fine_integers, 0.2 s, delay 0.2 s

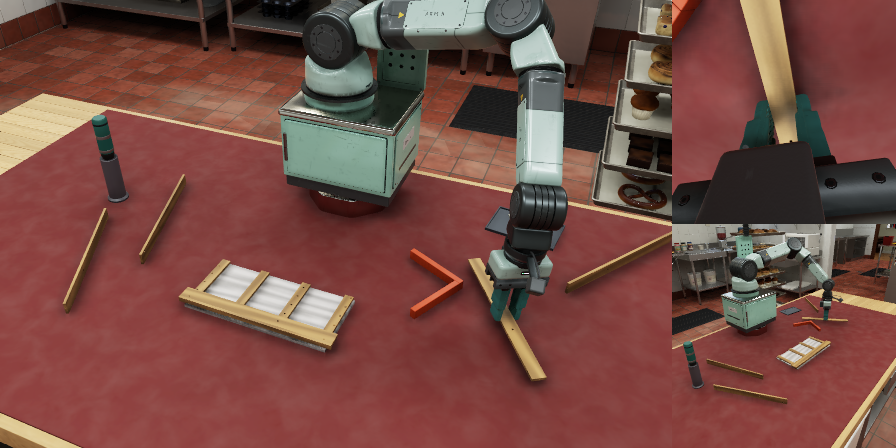R 286 412 27, 4 -7 -100, -53 84 -8, 24. Camera 1157 458 811, -74 -32 -59, -39 92 -1
28582,41223,2683,-8682,29943,-1197,2420

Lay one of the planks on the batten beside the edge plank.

29441,35990,7630,-9976,29499,-1150,2121
